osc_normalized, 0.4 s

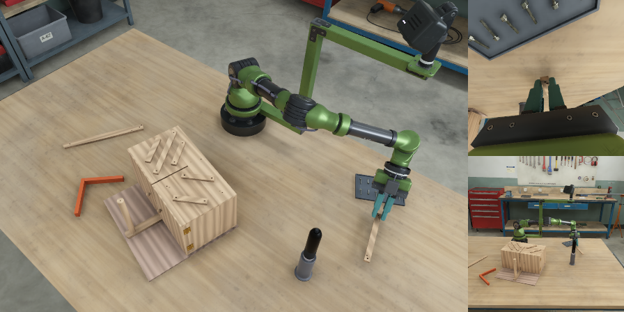R 90 572 801, 55 14 -82, -25 97 0, 15. Camera 813 622 1745, -50 -41 -76, -63 77 0

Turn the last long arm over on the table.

[0.106, -0.094, 0.428, 0.004, 0.000, 0.481, 0.72]
